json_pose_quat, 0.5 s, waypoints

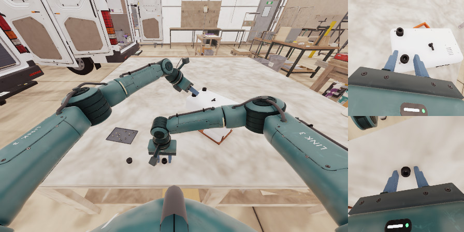R 393 46 16, -1 0 -100, 4 100 0, 42. L 665 -103 223, 31 -70 -65, -91 -41 0, 42. Base. Head 0 40. Camera 114 0 513, 77 0 -64, 0 -100 0
{"right": {"position": [0.393, 0.046, 0.016], "rotation": [0.003, -0.018, -1.000, 0.001], "gripper": 0.042}, "left": {"position": [0.665, -0.103, 0.223], "rotation": [0.230, 0.761, -0.494, 0.351], "gripper": 0.042}, "base": [0.000, 0.000, 0.000], "head": [0.001, 0.698]}

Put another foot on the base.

{"right": {"position": [0.393, 0.045, 0.016], "rotation": [0.002, -0.017, -1.000, 0.001]}, "left": {"position": [0.666, -0.103, 0.230]}}
